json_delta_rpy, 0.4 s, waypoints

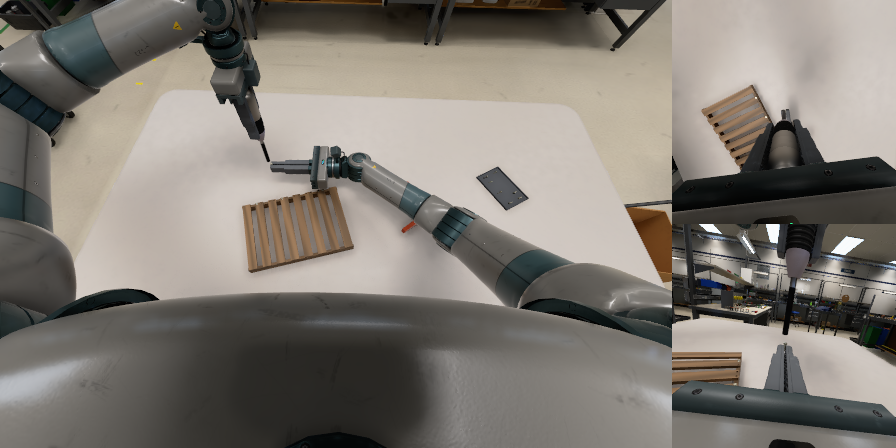R 590 202 93, 3 100 -6, 100 -3 0, 2. L 588 215 253, 0 0 -100, 100 -3 0, 36. Base. Camera 117 3 709, 42 1 -91, 2 -100 0

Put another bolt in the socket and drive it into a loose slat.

{"right": {"position": {"x": 0.0, "y": 0.1, "z": 0.1}, "grip": 0.03}, "left": {"position": {"x": 3.0, "y": -3.9, "z": -8.4}, "rotation": {"roll": 0.2, "pitch": -0.5, "yaw": -0.7}, "grip": 0.00}}
